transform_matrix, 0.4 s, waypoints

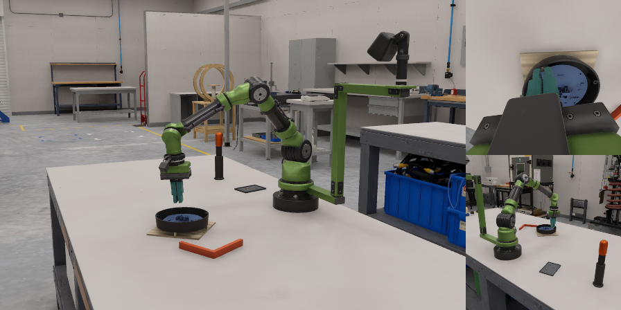R 456 4 82, -7 -2 -100, -87 49 5, 6. Camera 932 1552 513, -39 -90 -17, -92 40 0
matrix: -0.489 -0.869 -0.074 0.456 -0.870 0.492 -0.021 0.004 0.055 0.054 -0.997 0.082; gripper: 0.006

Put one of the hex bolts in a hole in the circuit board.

matrix: -0.542 -0.839 -0.039 0.479 -0.838 0.543 -0.049 0.027 0.062 0.006 -0.998 0.067; gripper: 0.000
